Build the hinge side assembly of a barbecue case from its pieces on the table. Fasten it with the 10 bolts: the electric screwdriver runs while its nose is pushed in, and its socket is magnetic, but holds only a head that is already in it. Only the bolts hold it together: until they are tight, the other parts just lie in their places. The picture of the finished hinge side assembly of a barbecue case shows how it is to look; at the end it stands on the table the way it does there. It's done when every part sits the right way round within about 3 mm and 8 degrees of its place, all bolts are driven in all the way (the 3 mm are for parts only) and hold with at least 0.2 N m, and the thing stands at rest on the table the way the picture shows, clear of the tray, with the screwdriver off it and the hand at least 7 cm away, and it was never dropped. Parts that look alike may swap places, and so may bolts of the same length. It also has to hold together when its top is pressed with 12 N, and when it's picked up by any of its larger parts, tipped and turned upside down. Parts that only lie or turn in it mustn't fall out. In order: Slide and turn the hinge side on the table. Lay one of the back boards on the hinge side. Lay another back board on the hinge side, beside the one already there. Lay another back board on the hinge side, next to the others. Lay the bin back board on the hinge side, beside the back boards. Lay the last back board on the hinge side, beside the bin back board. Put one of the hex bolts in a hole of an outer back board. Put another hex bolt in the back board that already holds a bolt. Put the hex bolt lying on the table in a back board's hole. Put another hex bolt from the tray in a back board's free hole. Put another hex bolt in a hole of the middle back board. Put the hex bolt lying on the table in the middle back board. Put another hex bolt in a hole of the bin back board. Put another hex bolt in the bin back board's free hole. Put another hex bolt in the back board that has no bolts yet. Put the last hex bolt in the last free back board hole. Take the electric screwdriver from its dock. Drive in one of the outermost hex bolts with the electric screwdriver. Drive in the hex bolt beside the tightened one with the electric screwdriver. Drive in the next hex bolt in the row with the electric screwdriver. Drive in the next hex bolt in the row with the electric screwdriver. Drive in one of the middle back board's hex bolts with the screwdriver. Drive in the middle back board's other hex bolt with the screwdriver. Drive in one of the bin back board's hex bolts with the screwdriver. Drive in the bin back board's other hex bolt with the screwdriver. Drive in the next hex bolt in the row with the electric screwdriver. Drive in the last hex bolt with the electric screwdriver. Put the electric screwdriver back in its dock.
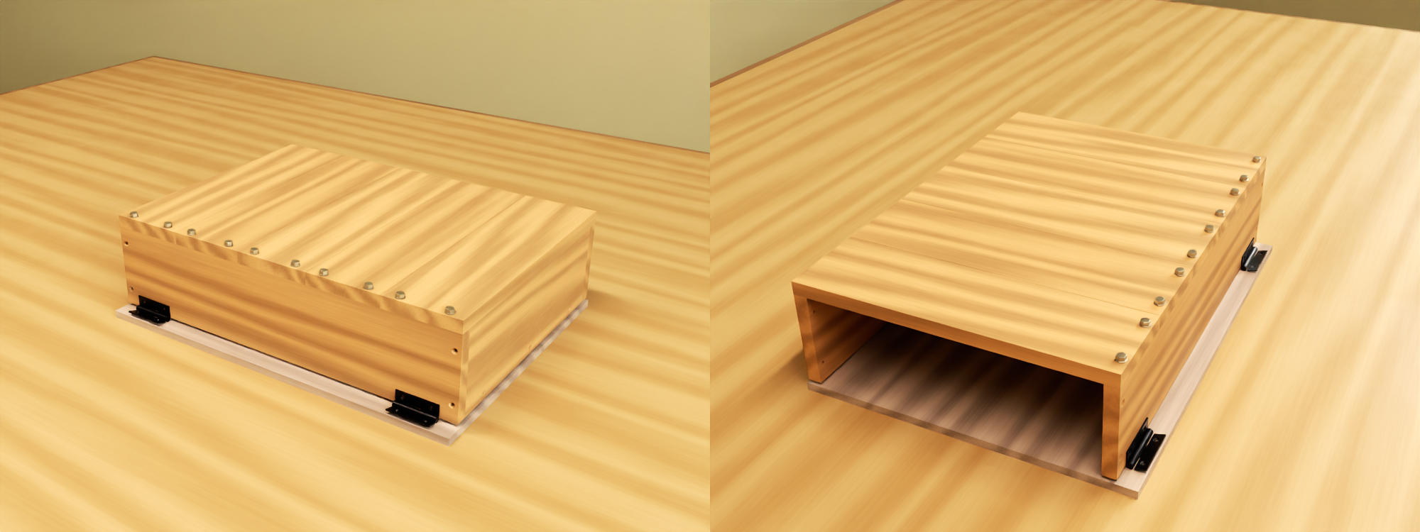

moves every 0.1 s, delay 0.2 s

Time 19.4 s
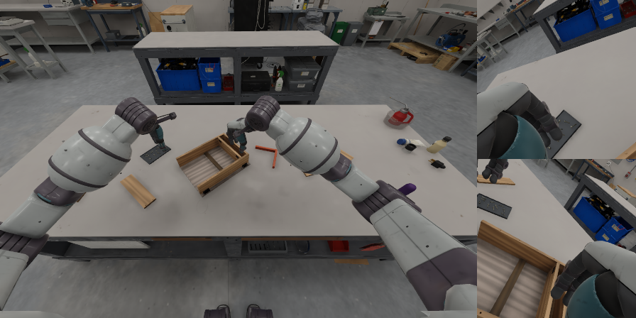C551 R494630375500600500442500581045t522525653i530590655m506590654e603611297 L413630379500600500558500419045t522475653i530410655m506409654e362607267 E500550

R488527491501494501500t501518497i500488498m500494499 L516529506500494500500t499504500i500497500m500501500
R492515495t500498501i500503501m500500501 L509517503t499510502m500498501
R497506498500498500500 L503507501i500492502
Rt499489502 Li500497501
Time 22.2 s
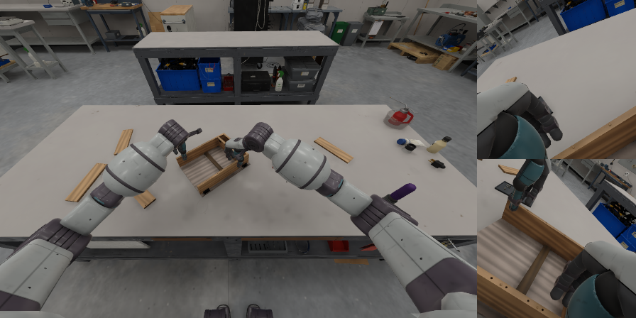C551 R493653375499600499435500576042t521527654i530589655m506589655e603618290 L424653386500600500564500423043t521474653i530410655m506411655e376618271 E500550

R500512500 L500511500
R500506500 L500505500
hold
hold
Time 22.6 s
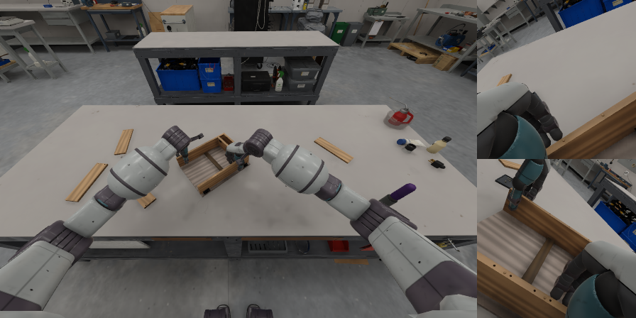C551 R494658375499600500435499576042t521527654i530589655m506589655e603619288 L424658387500600500564501423043t521474653i530410655m506411655e376619271 E500550

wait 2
Rt500504500i500496500m500497500 Lt500496500i500503500m500503500
Rt500507500i500494500m500495500 Lt500494500i500505500m500505500
Ri500494500m500495500 Lt500494500i500505500m500505500
Rt500506500i500494500m500494500 Lt500495500i500506500m500505500
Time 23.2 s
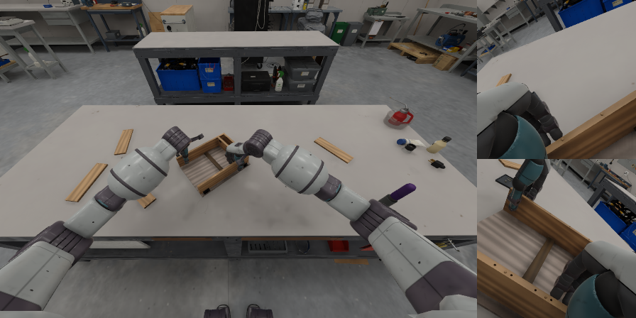C551 R494658375499600500435499576039t521528654i530587655m506588655e603619288 L424658386500600501564501423040t521472653i530412655m506412655e376619270 E500550

Rt500505500i500494500m500495500 Lt500496500i500506500m500505500
Rt500505500i500494500m500494500 Lt500496500i500506500m500505500
Rt500505500i500493500m500494500 Lt500496500i500506500m500505500
Rt500505500i500493500m500494500 Lt500496500i500506500m500505500
